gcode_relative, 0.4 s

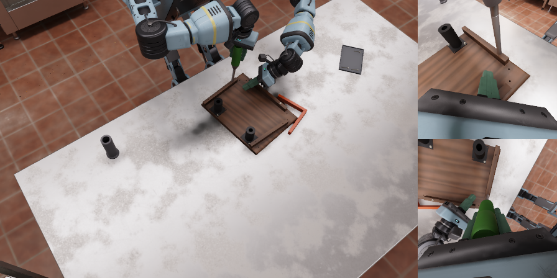R 444 -66 952, -5 -1 -100, -84 -54 5, 33. L 492 -42 792, -35 -69 -63, -68 65 -33, 0. Base. Camera 1117 -696 1961, -39 29 -88, 59 81 1

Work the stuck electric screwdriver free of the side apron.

T1 G91 G1 X-0.2 Y-0.1 Z-0.5 A0.0 B0.0 C0.0 S0.0
T2 G91 G1 X0.0 Y0.0 Z0.0 A0.0 B0.0 C0.0 S0.2
